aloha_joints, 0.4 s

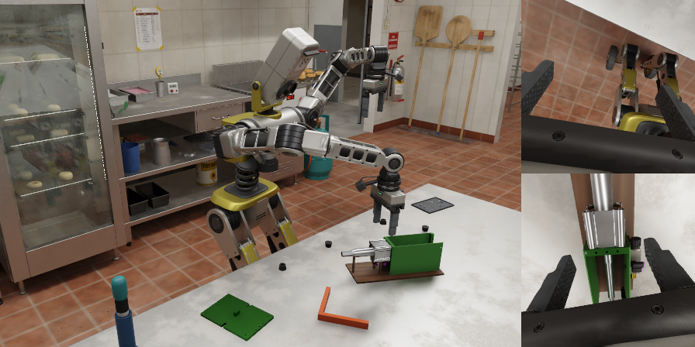R joints 106 9 -120 59 -61 76 -16, 559 -80 162, 0 0 -100, -85 53 0, 74. L joints -2 130 33 108 138 -99 35, 310 293 409, 0 0 -100, 0 -100 0, 110. Torso joints 363. Base. Camera 1068 -1264 798, -60 72 -35, 77 64 -1
[-0.030, 2.265, 0.570, 1.889, 2.406, -1.737, 0.618, 1.00, 1.852, 0.166, -2.094, 1.028, -1.073, 1.333, -0.286, 0.67, 0.363, 0.000, 0.000, 0.000]

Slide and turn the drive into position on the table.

[-0.030, 2.266, 0.570, 1.889, 2.406, -1.737, 0.618, 1.00, 1.822, 0.155, -2.114, 1.000, -1.072, 1.302, -0.150, 0.67, 0.363, 0.000, 0.000, 0.000]
